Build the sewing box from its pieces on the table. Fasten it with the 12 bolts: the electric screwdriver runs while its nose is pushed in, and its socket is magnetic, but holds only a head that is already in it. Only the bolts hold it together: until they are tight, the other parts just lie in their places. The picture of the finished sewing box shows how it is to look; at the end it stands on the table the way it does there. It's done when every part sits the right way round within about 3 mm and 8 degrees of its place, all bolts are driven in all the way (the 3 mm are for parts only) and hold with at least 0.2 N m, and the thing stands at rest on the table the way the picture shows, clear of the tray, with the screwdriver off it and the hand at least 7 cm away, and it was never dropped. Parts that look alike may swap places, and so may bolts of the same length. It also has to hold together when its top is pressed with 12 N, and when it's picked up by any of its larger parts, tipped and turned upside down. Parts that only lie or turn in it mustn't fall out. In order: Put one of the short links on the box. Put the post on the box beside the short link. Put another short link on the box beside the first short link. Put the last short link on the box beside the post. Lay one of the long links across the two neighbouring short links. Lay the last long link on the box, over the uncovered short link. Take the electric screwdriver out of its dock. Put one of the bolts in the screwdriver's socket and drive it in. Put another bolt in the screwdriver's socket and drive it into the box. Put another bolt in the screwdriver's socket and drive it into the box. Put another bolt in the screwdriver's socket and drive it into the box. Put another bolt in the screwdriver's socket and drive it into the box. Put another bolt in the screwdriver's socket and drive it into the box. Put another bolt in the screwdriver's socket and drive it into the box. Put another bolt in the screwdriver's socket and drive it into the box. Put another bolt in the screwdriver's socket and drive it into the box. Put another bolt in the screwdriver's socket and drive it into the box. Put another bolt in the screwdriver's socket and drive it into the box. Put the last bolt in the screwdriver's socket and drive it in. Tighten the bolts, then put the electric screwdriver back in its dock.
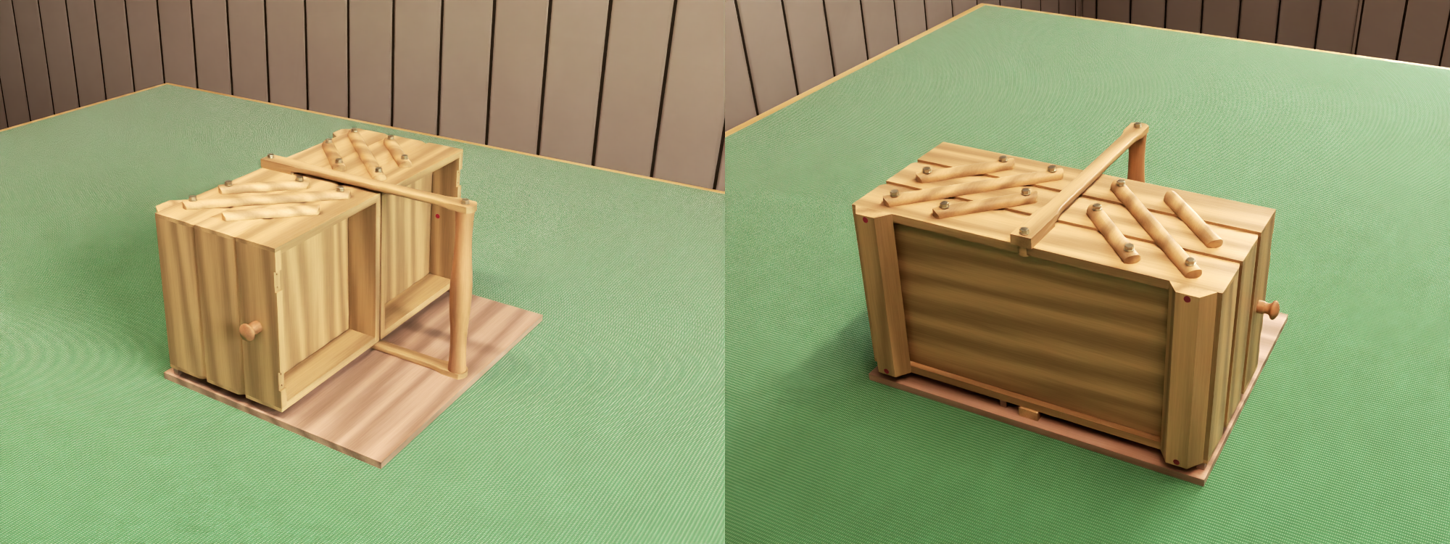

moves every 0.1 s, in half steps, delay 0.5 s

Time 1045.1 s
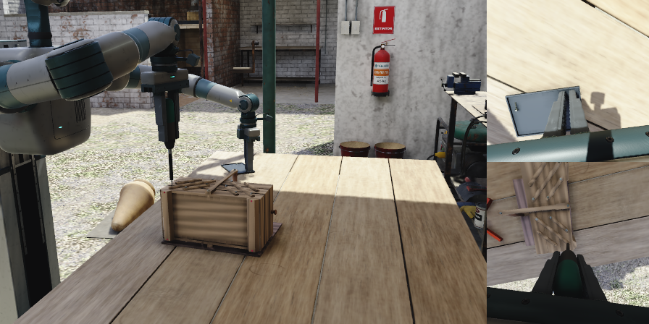C514 R450559572500600500443500418033e420507494 L507629739500600500534501406007e432541773

L496486503
L498482495
L501482489
L503488484
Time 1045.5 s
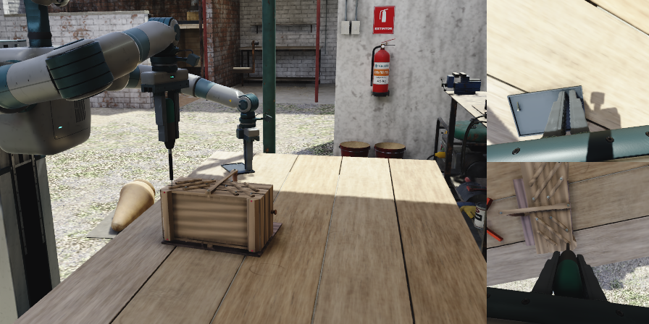C514 R450559572500600500443500418033e420507494 L507629740500600500534500406007e431541773

L504492482
hold
hold
hold
